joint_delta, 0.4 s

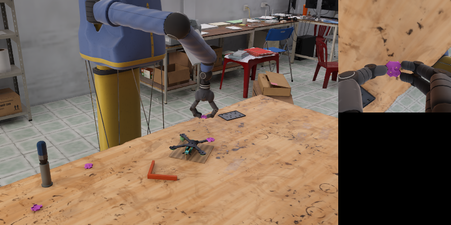R joints 90 -4 -123 108 -58 -10 -16, 500 174 49, -1 0 -100, -82 -57 1, 29, tips 0 -28 159, 15 23 160, -15 23 160. Torso joints 809. Base. Camera 1869 -1276 893, -70 60 -38, 65 76 0

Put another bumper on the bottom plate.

R560568485575518514356485t500504499i500497499m500497499 T496 B500500500
